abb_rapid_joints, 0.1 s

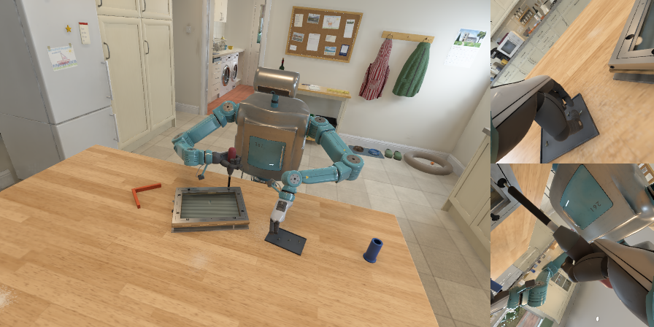R joints 61 42 -45 99 -33 72 18, 471 -54 964, 25 97 -1, -97 25 4, 0, tips 36 63 103, 20 35 70, 6 35 70. L joints 92 36 -89 97 46 -66 65, 626 138 783, 0 0 -100, -100 9 0, 3, tips 18 -33 106, 18 -60 108, 7 -43 74. Torso joints 171. Base. Camera 1406 153 1501, -86 -18 -48, -26 96 10
T_ROB_R: MoveAbsJ [61.4,41.6,-44.9,98.6,-33.4,72.4,18.0], vmax, fine, tool0;
T_ROB_R: g_MoveTo 0.0;
T_ROB_R: Set_thumb [35.7,62.5,103.1];
T_ROB_R: Set_index [19.9,35.4,70.4];
T_ROB_R: Set_middle [5.7,34.6,69.6];
T_ROB_L: MoveAbsJ [92.1,35.8,-89.0,97.4,45.5,-66.1,65.0], vmax, fine, tool0;
T_ROB_L: g_MoveTo 3.4;
T_ROB_L: Set_thumb [17.7,-33.4,106.3];
T_ROB_L: Set_index [18.1,-60.2,107.6];
T_ROB_L: Set_middle [6.5,-43.2,73.9];
Set_torso [170.9];
Set_base [0.0,0.0,0.0];

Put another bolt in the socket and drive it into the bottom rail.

T_ROB_R: MoveAbsJ [60.9,41.5,-45.1,98.3,-33.6,72.6,17.3], vmax, fine, tool0;
T_ROB_R: Set_thumb [34.2,65.5,102.3];
T_ROB_R: Set_index [21.0,46.4,55.4];
T_ROB_R: Set_middle [5.9,44.6,58.6];
T_ROB_L: MoveAbsJ [90.8,35.6,-89.3,96.9,44.1,-65.5,65.7], vmax, fine, tool0;
T_ROB_L: g_MoveTo 3.5;
T_ROB_L: Set_thumb [17.7,-33.9,106.8];
T_ROB_L: Set_index [18.1,-60.2,107.5];
T_ROB_L: Set_middle [6.5,-43.3,73.3];
